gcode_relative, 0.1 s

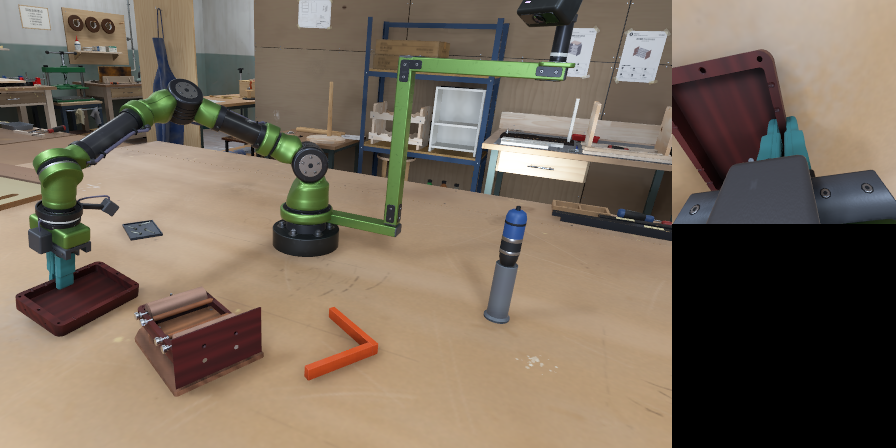R 479 -248 45, 0 -22 -98, 0 -98 22, 8. Camera 928 512 450, -85 -39 -35, -44 90 5

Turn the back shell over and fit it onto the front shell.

G91 G1 X0.1 Y-0.2 Z3.0 A0.0 B0.0 C0.0 S0.0
